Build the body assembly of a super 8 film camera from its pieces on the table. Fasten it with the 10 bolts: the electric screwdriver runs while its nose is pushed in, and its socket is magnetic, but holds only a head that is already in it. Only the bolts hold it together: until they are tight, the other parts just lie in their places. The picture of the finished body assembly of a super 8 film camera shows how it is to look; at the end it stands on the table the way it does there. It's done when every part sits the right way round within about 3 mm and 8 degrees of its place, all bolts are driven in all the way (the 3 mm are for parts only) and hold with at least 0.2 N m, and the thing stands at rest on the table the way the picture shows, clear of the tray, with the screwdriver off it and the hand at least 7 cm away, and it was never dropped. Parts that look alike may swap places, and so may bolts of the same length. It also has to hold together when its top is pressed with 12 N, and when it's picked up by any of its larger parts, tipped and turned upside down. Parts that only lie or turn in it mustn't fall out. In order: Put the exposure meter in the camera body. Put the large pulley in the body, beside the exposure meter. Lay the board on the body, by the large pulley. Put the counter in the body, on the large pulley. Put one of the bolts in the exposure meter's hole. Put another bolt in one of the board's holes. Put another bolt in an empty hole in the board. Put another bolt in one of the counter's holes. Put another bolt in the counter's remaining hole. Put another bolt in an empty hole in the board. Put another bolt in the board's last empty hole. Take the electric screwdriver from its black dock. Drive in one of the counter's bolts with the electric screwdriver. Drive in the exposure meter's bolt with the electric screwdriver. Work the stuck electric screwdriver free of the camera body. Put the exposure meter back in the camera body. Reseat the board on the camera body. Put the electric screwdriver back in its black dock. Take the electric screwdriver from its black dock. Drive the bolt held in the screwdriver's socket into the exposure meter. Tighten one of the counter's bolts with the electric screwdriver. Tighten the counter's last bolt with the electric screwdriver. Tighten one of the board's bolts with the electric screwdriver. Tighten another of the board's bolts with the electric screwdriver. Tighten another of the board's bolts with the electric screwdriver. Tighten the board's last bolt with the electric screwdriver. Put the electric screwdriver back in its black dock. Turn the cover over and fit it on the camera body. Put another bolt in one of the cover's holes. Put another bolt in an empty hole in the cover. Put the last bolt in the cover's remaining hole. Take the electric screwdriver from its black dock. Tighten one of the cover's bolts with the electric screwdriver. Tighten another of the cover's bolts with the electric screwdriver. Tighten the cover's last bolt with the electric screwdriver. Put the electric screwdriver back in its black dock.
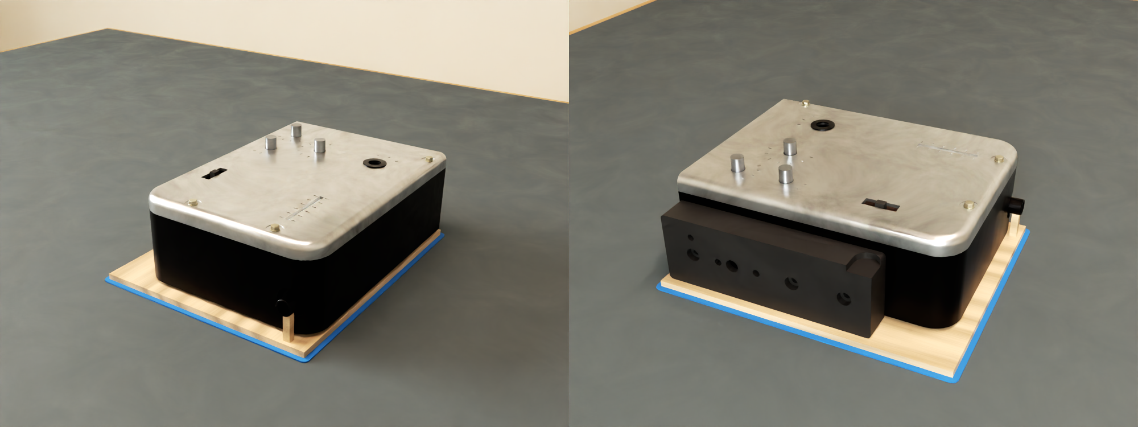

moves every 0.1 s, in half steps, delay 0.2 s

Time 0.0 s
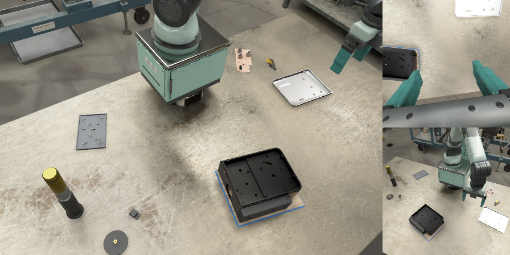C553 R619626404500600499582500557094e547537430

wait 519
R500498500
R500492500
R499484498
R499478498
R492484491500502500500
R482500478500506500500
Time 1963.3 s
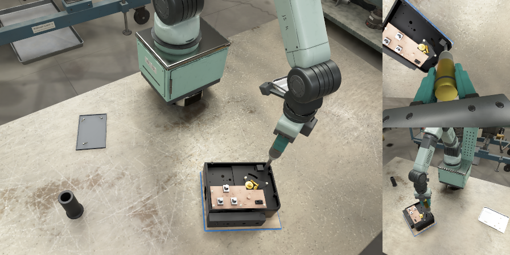C553 R570650352508599506557491581033e533541404

R497500499504500500500
R494500499505500497500
R493500497
hold
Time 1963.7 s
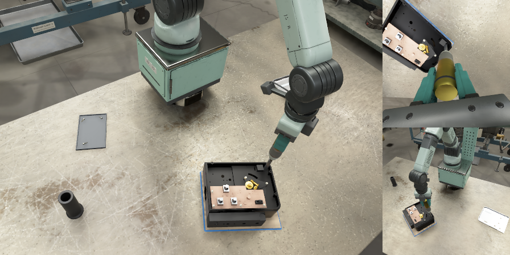C553 R570650352508600506558491581033e534541404

R500500500504500500500
hold
hold
hold
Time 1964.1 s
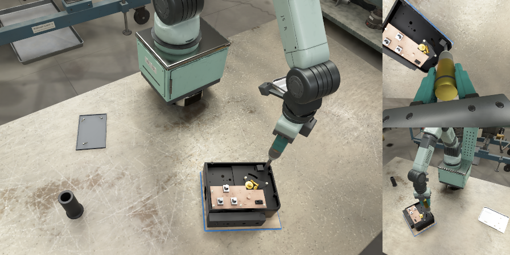C553 R570650352509599506558489581033e533541403

hold
R501502502
hold
hold
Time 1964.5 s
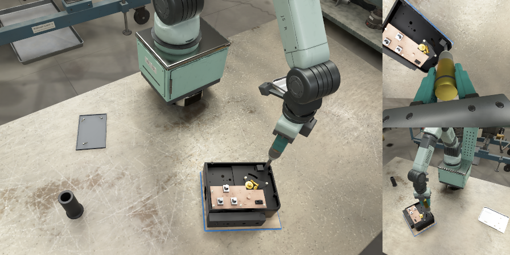C553 R570650352509599506558489581033e533541403

R501500502503498501500
R502500499
R498500497506500501500
R496500493504500500500
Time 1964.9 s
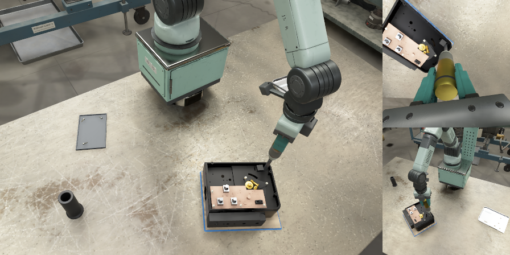C553 R570650352509599506557490581033e533541404

R493500493506500499500
hold
R499498498
R503498501500500504500
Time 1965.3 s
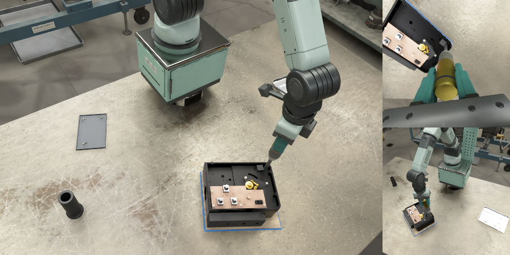C553 R570650351510599508557488581033e533541403

R505498504500500507500
R505498504498500508500
R503500505
R501498502
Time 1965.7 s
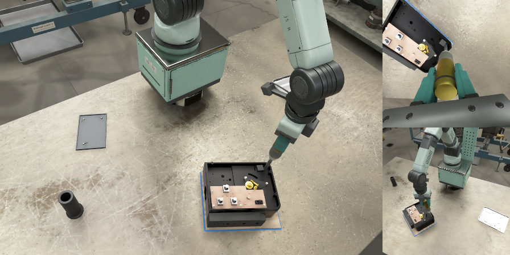C553 R571650351507600507558490581033e534541403

R497500499
R492500495503500498500
R491500494505500497500
R492500495505500497500
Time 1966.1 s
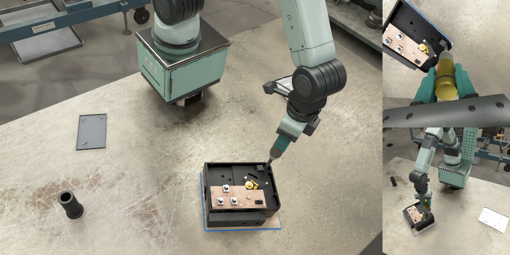C553 R570650352507599507557490581033e534541403

R494500494
R495500496503500498500
R500500500501500502500
R507500503499500506500
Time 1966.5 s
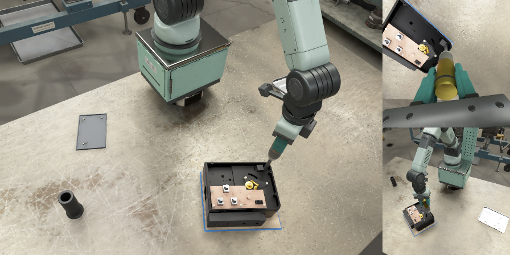C553 R569650351510599508557487581033e532542402

R508500505499500506500
R506500506499500506500
R505500504498498504500
R504500502499500503500
